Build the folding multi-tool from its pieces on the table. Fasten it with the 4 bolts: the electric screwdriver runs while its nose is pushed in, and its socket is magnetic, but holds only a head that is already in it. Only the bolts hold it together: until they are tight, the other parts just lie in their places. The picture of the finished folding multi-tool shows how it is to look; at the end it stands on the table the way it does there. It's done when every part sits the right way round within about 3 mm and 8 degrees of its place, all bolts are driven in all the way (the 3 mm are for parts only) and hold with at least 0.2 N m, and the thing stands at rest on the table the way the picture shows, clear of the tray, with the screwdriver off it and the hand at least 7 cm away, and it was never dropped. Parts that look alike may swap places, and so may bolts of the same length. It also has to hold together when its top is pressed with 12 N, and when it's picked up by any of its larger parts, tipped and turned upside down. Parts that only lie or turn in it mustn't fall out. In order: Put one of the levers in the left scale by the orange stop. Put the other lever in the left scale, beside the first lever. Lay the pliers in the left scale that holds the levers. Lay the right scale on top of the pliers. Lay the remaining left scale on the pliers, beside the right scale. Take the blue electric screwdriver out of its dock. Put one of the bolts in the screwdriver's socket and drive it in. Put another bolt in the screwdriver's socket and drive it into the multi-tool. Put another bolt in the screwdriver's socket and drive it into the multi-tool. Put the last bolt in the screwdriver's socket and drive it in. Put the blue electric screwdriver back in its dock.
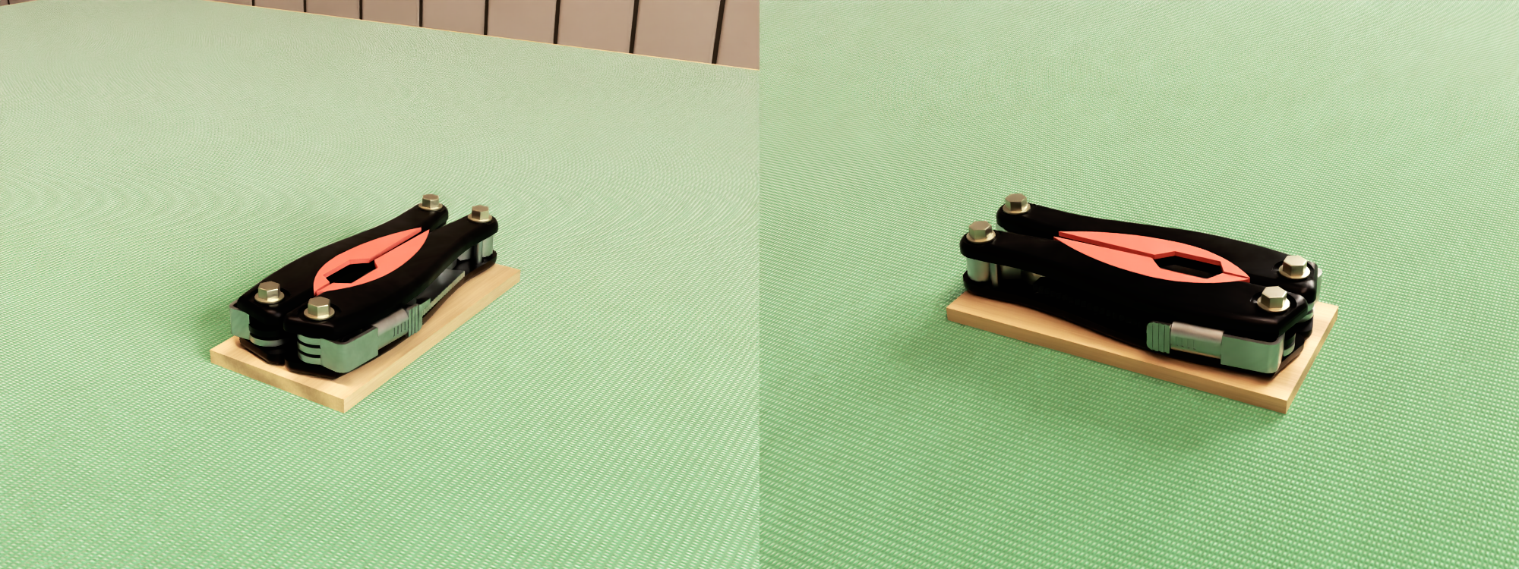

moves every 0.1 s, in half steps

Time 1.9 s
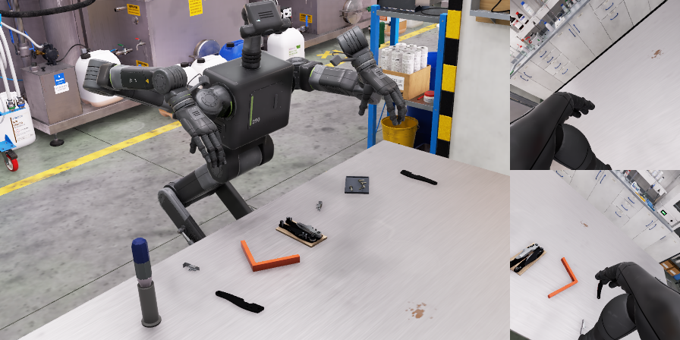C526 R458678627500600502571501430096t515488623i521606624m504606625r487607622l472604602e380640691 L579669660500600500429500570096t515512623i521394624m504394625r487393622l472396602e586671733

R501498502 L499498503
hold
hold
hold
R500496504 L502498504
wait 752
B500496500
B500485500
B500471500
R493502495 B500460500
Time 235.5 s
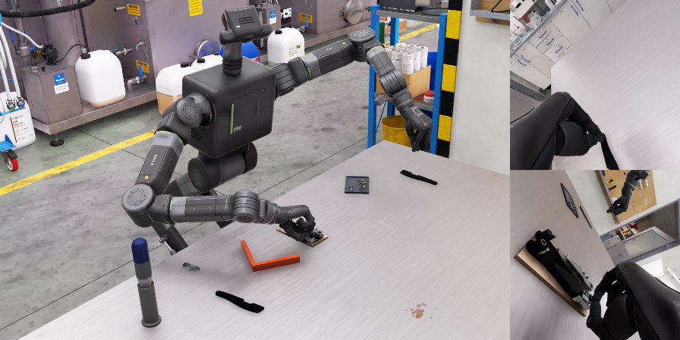C526 R525742620552584486572465560000t517541606i520551607m507545562r490543556l478542551e410715629 L618715702500600500429500570000t507451622i518457623m506456574r490459566l479461560e590654798

Rt501505498
Ri500496498
hold
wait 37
Ri501496498m500500501
Rt500501498i500499499m500499504r500499502l501500502
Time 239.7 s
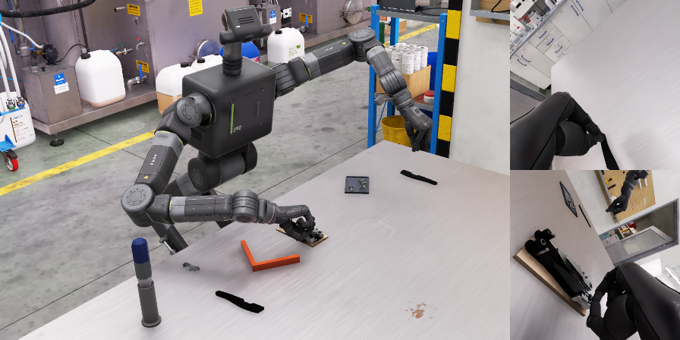C526 R525741620553584485572465559000t517541606i519551607m507545562r490543556l478542551e410715629 L618715702500600500429500570000t507451622i518457623m506456574r490459566l479461560e590654798

Rt500497500i499504500m500499509r500498506l501497505
Rt500496501i499506501m500499506r500497509l500499506
Rt500496501l500499504
Rm499500502r500499505l500500502
Rl500500502
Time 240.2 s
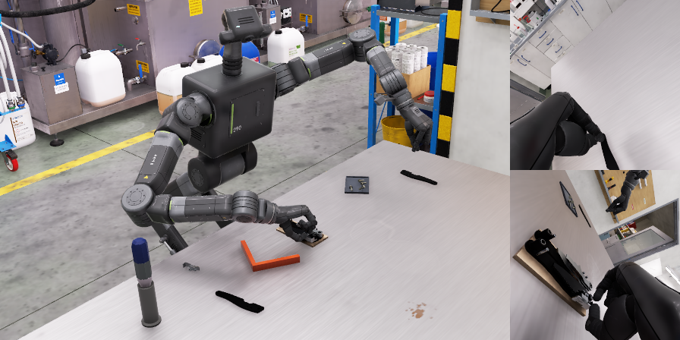C526 R525741620553584485572465559000t517537606i518557608m506544571r490540566l478540557e410715629 L618715702500600500429500570000t507451622i518457623m506456574r490459566l479461560e590654798

Rm500500502
Rm500500502l501500502
Rm500500502l501499502
Rm500500502l501500501
Rm500500502l500500501
R498494501
R498488501
R498482501
hold
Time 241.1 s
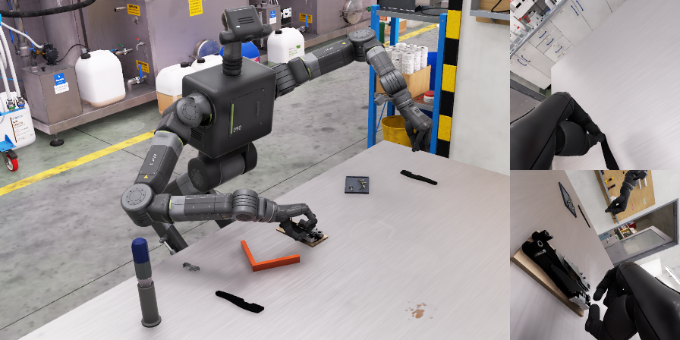C526 R525740620553584485572465559000t517537606i518558608m506543574r490540566l479539560e410714629 L618715702500600500429500570000t507451622i518457623m506456574r490459566l479461560e590654798

hold
hold
R499498503499500498500
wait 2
R498496501
hold
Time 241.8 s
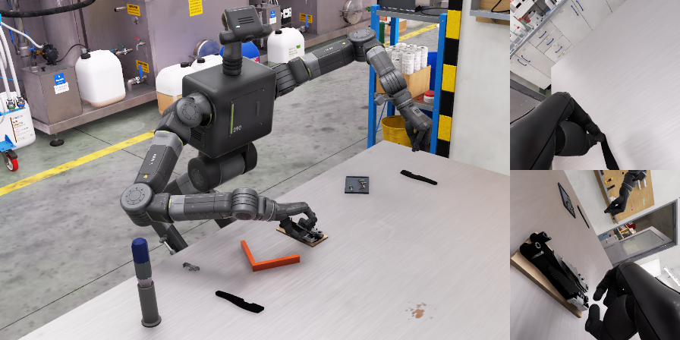C526 R525739620553583485572465559000t517537606i518558608m506543574r490540566l479539560e409714629 L618715702500600500429500570000t507451622i518457623m506456574r490459566l479461560e590654798

hold
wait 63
R498494501
R498486501
R497468499
R499450498
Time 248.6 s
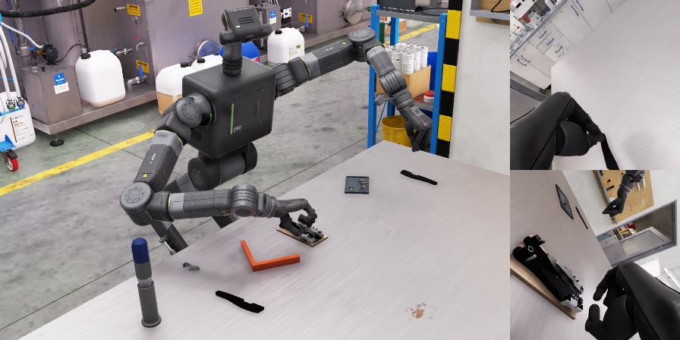C526 R525735620553583485572464559000t517537606i518558608m506543574r490540566l479539560e409713628 L618715702500600500429500570000t507451622i518457623m506456574r490459566l479461560e590654798

R499430498e505470482
R501416502
R502402504
R504392503
R501394502
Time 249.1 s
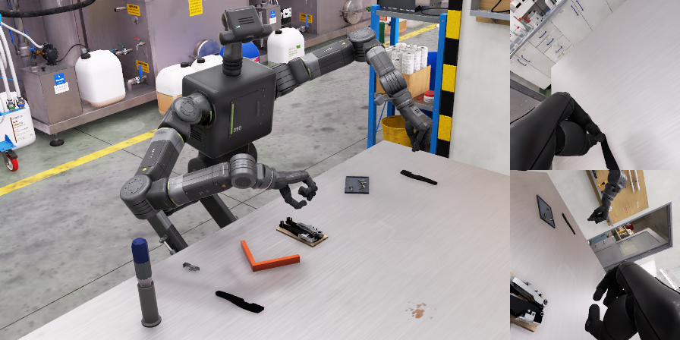C526 R526712620553583485572465559000t517537606i518558608m506543574r490540566l479539560e412705624 L618715702500600500429500570000t507451622i518457623m506456574r490459566l479461560e590655798

R500406500
R498428501
R497450499
R498474501
R498490501
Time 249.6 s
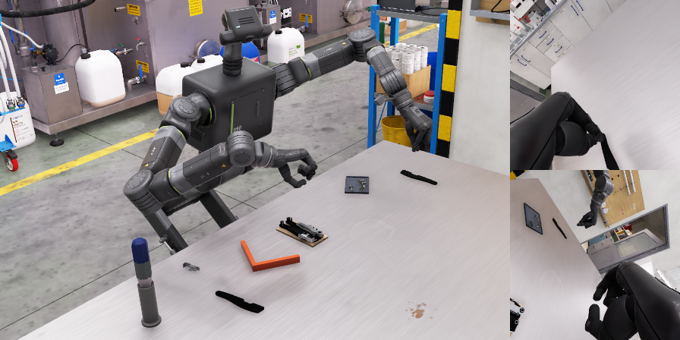C526 R526699620553583485572465559000t517537606i518558608m506543574r490540566l479539560e416700621 L618715702500600500429500570000t507451622i518457623m506456574r490459566l479461560e590655798

hold
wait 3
B500499500
B500493500
B500482500
B500469501
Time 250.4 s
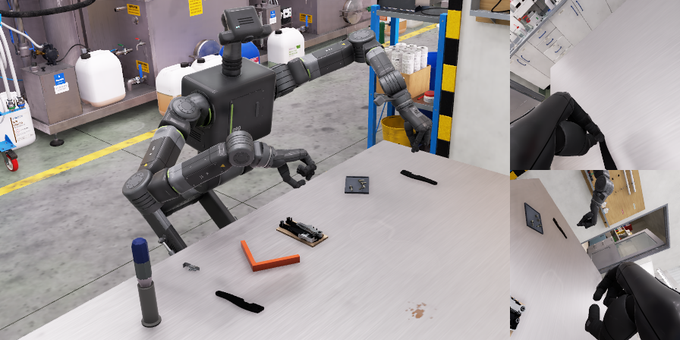C526 R524699618553583485572465560000t517537606i518558608m506543574r490540566l479539560e414700619 L617716701499600499429500570000t507451622i518457623m506456574r490459566l479461560e587655796

B500457501
B500447501
R495498498 B500441500
B500436501
B500434501
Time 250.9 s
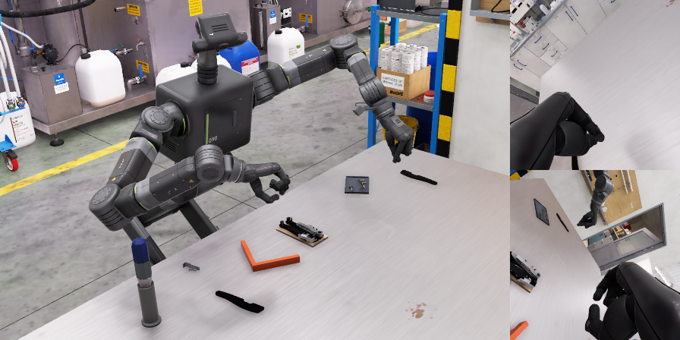C526 R505699598553583485572464559000t517537606i518558608m506543574r490540566l479539560e395700599 L597715681500600500429500570000t507451622i518457623m506456574r490459566l479461560e568654777

B500432501
B500435501
B500441501
B500449501
B500458500
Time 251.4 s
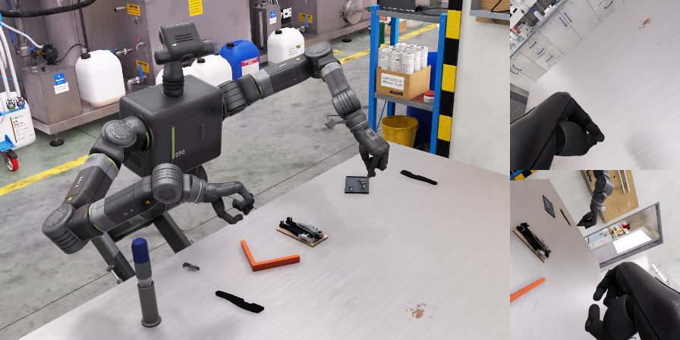C526 R482699575554583486572464560000t517537606i518558608m506543574r490540566l479539560e373700576 L574715659500600500428500570000t507451622i518457623m506456574r490459566l479461560e546655755

B500468500
B500480500
hold
hold
hold
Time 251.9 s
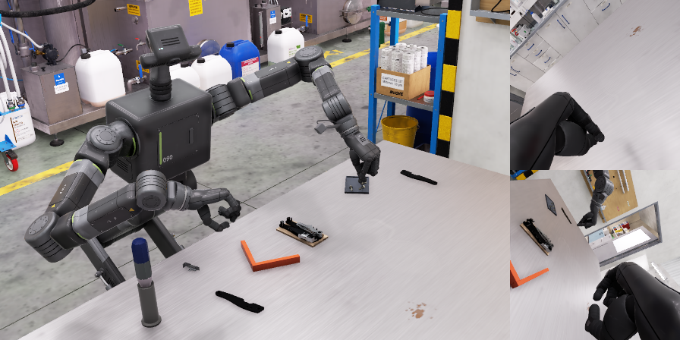C526 R476699569553583486572464560000t517537606i518558608m506543574r490540566l479539560e367700570 L568715653500600500428500570000t507451622i518457623m506456574r490459566l479461560e539655748

hold
R494500496500500500500
hold
R498498501
hold
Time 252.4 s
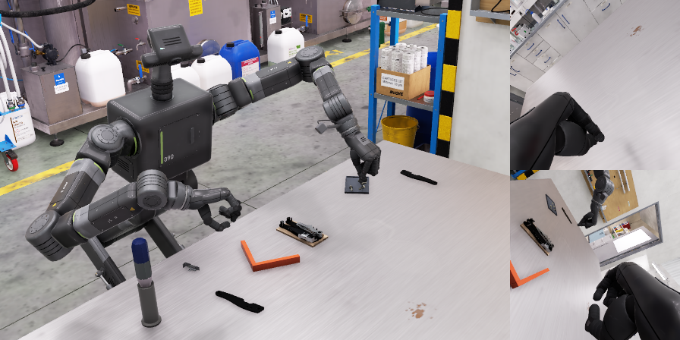C526 R476699569553583485572465560000t517537606i518558608m506543574r490540566l479539560e367700570 L568715653500600500428500570000t507451622i518457623m506456574r490459566l479461560e539655748

hold
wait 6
Rt500499500i500501500
R494504505501498502500t500493501i499507500
R487512511501496506500t500488500i499512499
R476526518501494511500t500490500i499510500
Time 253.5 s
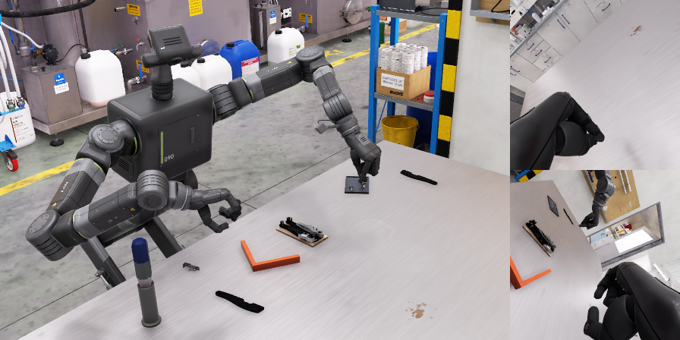C526 R475700570552584486572466561008t517531607i518564608m506543574r490540566l479539560e366700570 L568715653500600500428500570000t507451622i518457623m506456574r490459566l479461560e539655748

R464538531502490517500t500493500i499506500
R453552540502488523500
R447560546502484528500t500499500
R444568549504482531500
R442570550502482532500
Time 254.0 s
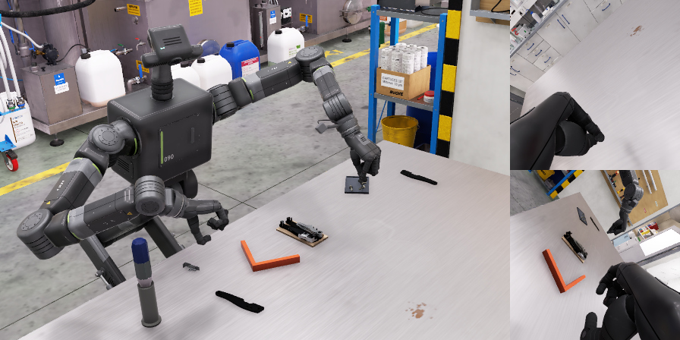C526 R464714580535593493570479568017t517524607i517570608m506543574r490540566l479539560e360700572 L568715653500600500428500570000t507451622i518457623m506456574r490459566l479461560e539655748

R442572550502484532500
R445572547504484531500
R448574545504482531500
R450578544503482530500
R458572538503486525500
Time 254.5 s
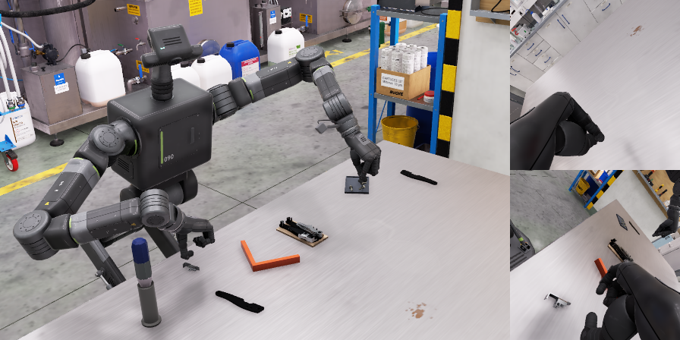C526 R449734592509600499562495578017t517524607i517570608m506543574r490540566l479539560e357702573 L568715653500600500428500570000t507451622i518457623m506456574r490459566l479461560e539655748

R465560533502490519500
R478538519502494513500
R487524511
R497510504499498503500
R499502503
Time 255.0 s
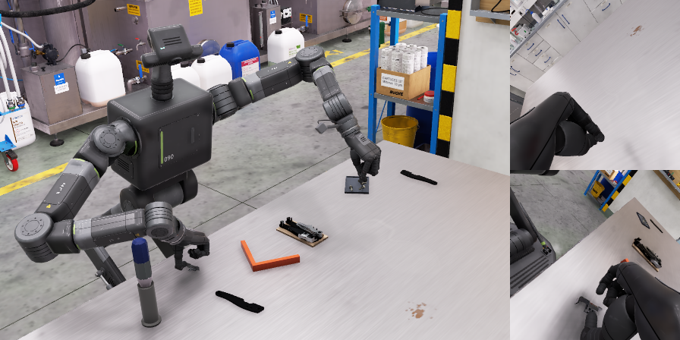C526 R444744596499600500558501581017t517524607i517570608m506543574r490540566l479539560e357704574 L568715653500600500428500570000t507451622i518457623m506456574r490459566l479461560e539655748

hold
hold
R498498501
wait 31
R498500501
R500506500
R500514500e500498500
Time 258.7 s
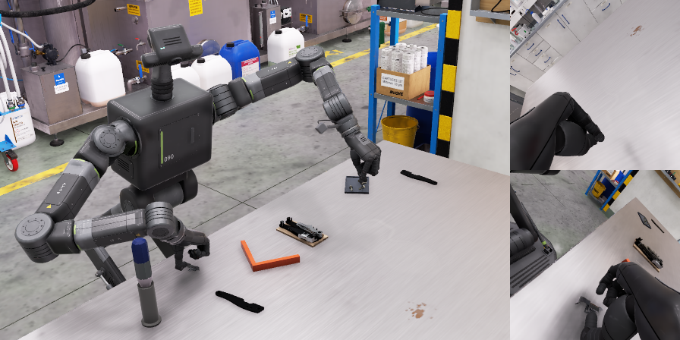C526 R444744596499600500558501581017t517524607i517570608m506543574r490540566l479539560e357704575 L568715653500600500428500570000t507451622i518457623m506456574r490459566l479461560e539655748

R500520500
R500520500502502499500
R500516500
R498510501
R501504502
